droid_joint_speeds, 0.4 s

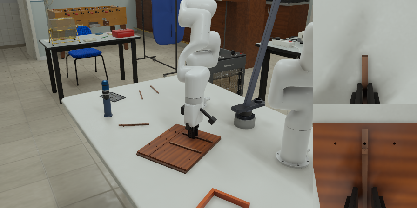R joints 79 10 -25 142 10 31 -70, 305 -7 42, -2 0 -100, 90 43 -2, 20. L joints -49 18 -28 134 17 31 37, 150 761 26, 0 -1 -100, 79 61 -1, 7. Camera 1018 978 688, -44 -81 -39, -88 48 -3

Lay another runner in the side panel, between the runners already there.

[0.01, -0.30, -0.06, -0.01, -0.23, 0.26, 0.22, 0.73, 0.14, -0.31, -0.17, 0.01, -0.32, 0.27, 0.19, 1.00]
